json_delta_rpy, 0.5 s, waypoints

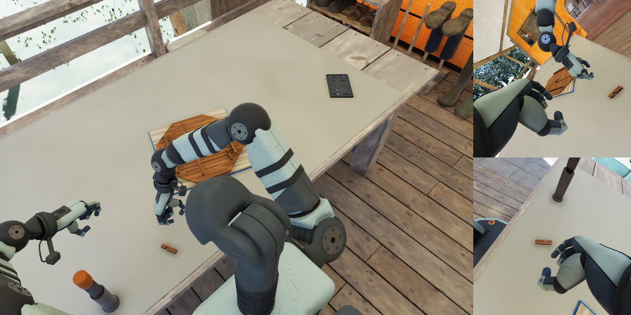R 426 -42 90, -39 -30 -87, 21 89 -40, 14, tips 14 21 90, 14 58 92, 5 37 62, -8 34 56. L 510 147 199, -3 -31 -95, -30 91 -28, 16, tips 14 -19 91, 14 -59 91, 5 -36 62, -8 -34 55. Base. Camera -71 130 994, 48 -39 -79, -67 -74 -4

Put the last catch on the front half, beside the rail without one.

{"right": {"position": {"x": -0.5, "y": 31.8, "z": -18.0}, "rotation": {"roll": 10.0, "pitch": -8.2, "yaw": 16.4}, "thumb": {"thumb_x": 0.0, "thumb_y": -0.1, "thumb_z": 0.0}, "index": {"index_x": 0.0, "index_y": 0.1, "index_z": 0.1}, "middle": {"middle_x": 0.0, "middle_y": 0.0, "middle_z": 0.1}, "ring": {"ring_x": 0.0, "ring_y": 0.0, "ring_z": 0.1}}, "left": {"position": {"x": 0.2, "y": -0.3, "z": 0.0}, "thumb": {"thumb_x": 0.0, "thumb_y": 0.1, "thumb_z": 0.0}, "index": {"index_x": 0.2, "index_y": 0.1, "index_z": -0.2}, "middle": {"middle_x": 0.0, "middle_y": 0.2, "middle_z": -0.1}, "ring": {"ring_x": 0.0, "ring_y": 0.0, "ring_z": 0.1}}}
